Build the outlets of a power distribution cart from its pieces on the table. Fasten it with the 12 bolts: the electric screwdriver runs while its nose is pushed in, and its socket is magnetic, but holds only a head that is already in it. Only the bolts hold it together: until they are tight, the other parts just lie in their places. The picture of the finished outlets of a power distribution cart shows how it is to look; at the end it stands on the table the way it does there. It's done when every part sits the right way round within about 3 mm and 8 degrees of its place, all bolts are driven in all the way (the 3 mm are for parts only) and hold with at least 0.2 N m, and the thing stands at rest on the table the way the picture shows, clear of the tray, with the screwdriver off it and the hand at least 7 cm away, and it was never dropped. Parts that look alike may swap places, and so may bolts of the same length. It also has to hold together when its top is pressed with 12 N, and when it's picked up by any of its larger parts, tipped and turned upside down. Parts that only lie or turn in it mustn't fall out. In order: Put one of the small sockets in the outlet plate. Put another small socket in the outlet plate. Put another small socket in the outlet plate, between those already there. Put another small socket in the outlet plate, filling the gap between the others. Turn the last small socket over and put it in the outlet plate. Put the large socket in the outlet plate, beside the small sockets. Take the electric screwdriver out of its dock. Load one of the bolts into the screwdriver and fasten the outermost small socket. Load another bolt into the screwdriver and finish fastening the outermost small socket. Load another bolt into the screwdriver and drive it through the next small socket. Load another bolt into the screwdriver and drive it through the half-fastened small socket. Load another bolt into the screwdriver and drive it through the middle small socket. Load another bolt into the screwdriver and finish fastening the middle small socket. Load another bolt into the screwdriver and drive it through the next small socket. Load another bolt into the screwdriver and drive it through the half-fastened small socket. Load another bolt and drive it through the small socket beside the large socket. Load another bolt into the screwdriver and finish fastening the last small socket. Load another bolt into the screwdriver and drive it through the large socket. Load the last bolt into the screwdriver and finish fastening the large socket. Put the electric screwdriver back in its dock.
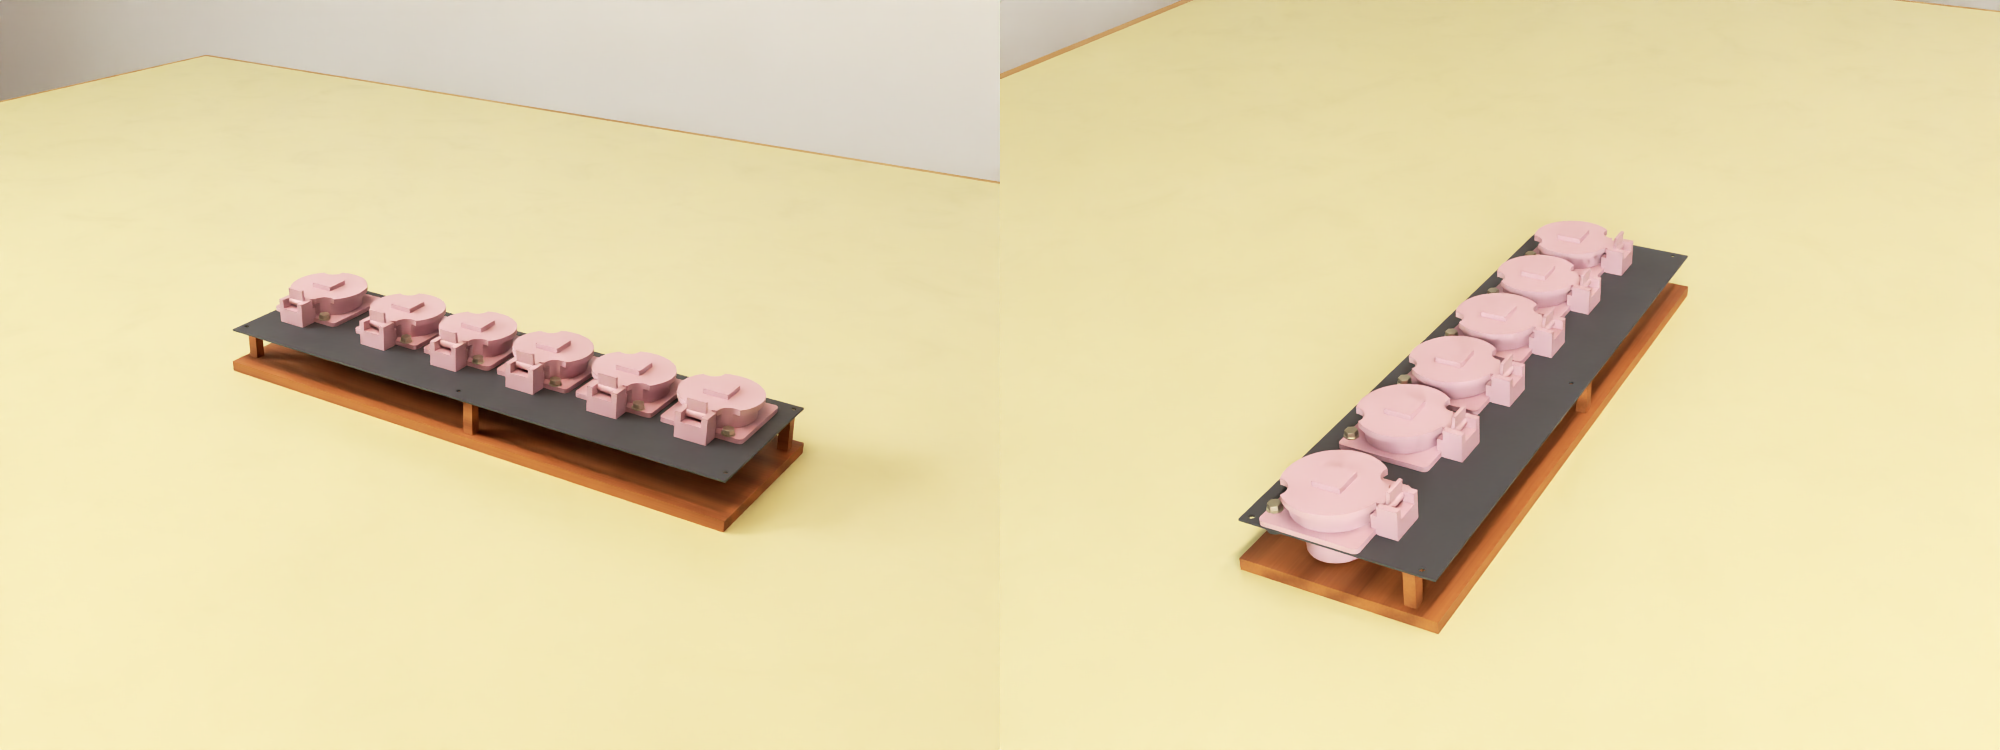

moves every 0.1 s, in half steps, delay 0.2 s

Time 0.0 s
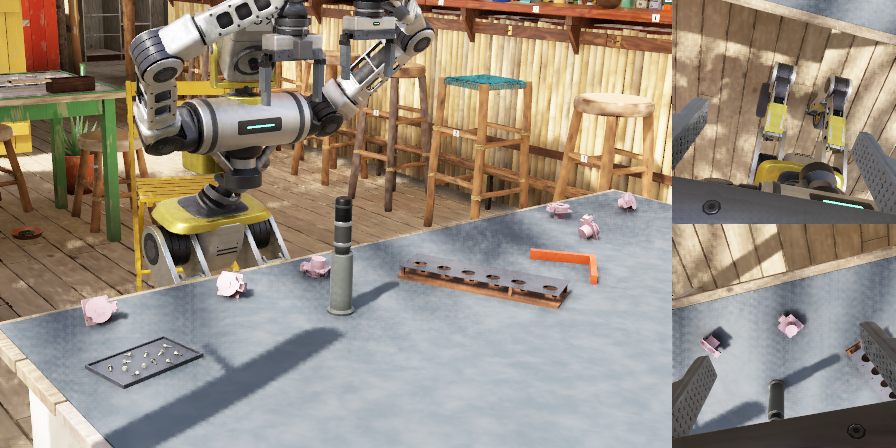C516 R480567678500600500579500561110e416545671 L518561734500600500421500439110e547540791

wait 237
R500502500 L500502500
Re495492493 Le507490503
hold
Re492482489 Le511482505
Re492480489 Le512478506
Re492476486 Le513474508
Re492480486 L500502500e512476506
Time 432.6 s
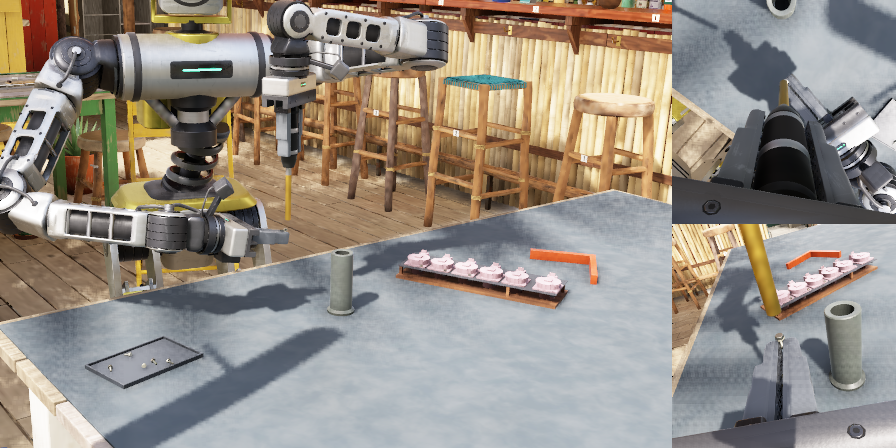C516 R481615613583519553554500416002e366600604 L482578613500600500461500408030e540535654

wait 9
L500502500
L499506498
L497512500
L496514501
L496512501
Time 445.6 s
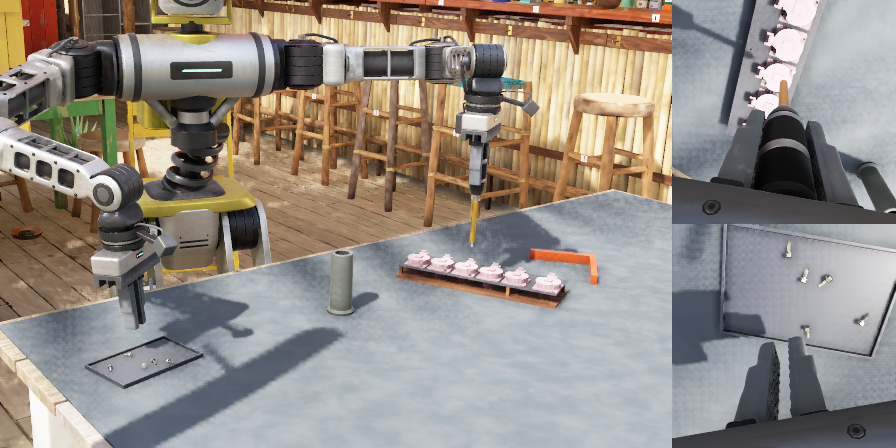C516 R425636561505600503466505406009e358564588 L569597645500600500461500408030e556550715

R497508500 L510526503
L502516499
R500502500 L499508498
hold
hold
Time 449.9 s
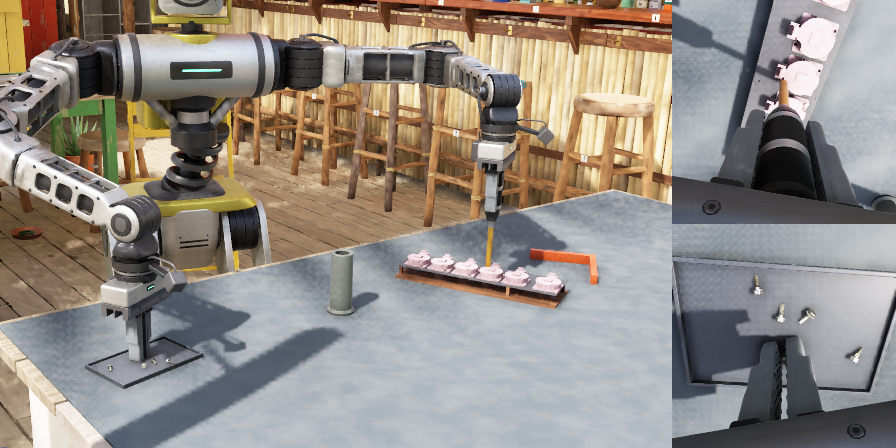C516 R428646556500600500460500408006e367569586 L575609646501600500461500408030e556551716

R500500500
hold
hold
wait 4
R500496500
R500492500500500500503
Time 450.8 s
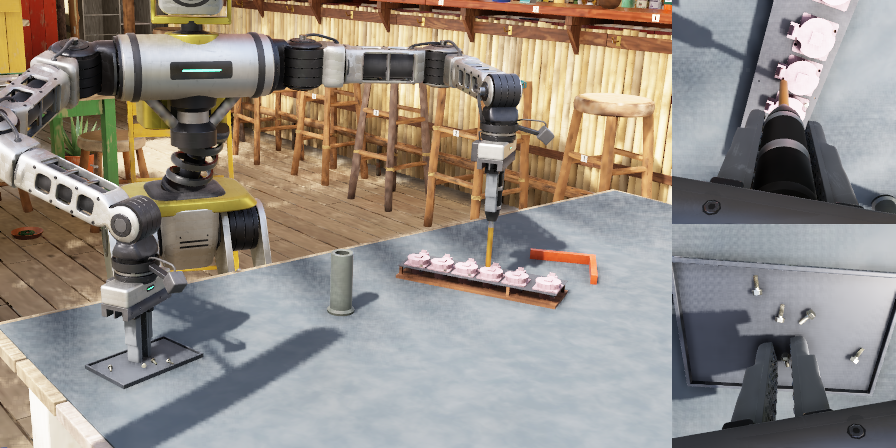C516 R428646556500600500460500408012e367569586 L575609646501600500461500408030e556551716

R494482502
R487472506500500500494
R483474507
R486482505
R492492503
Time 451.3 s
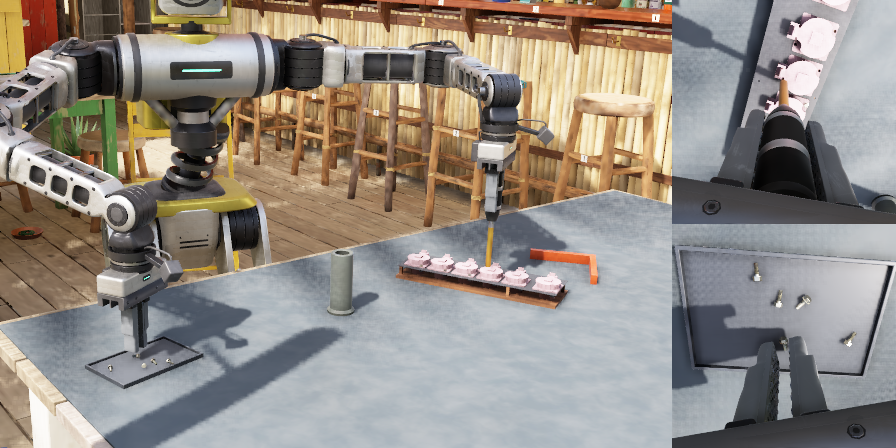C516 R426642557500600500460500408008e365567587 L575609646501600500461500408030e556551716

hold
R498500501
hold
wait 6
R500504500 L500502500
R500510500500502500500 L500498500
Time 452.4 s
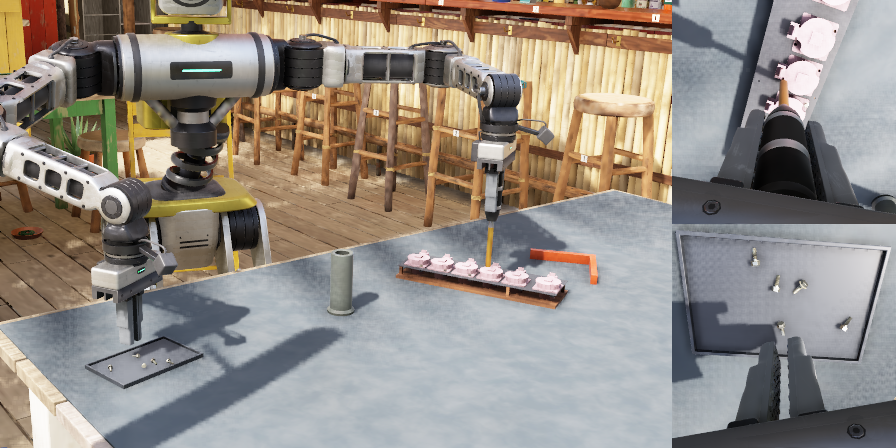C516 R425640558500600500460500408008e362566587 L575609646501600500461500408030e556551716

R497520500500504500500 L500496500
R497524500 L498494501
R498522501500502500500
R500518500
R500512500 L500500500
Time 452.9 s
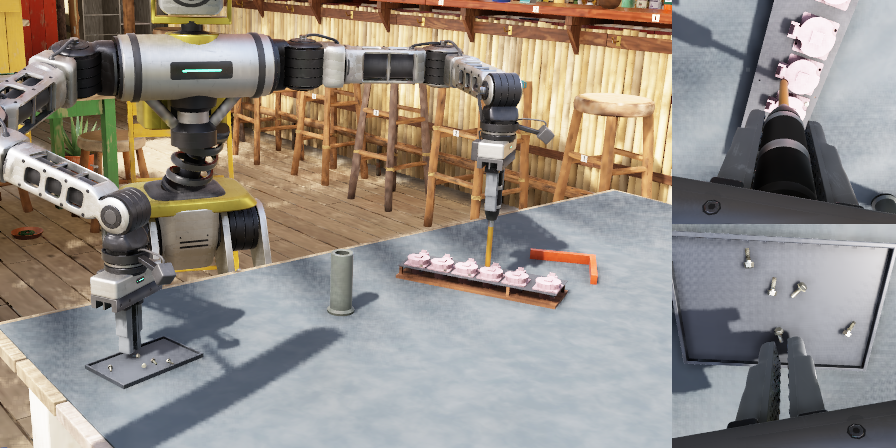C516 R424644558500600500458500409008e362568587 L575609647500600500461500408030e556551716

R500506500
L499502498
R500502500500500500492
hold
L498498501
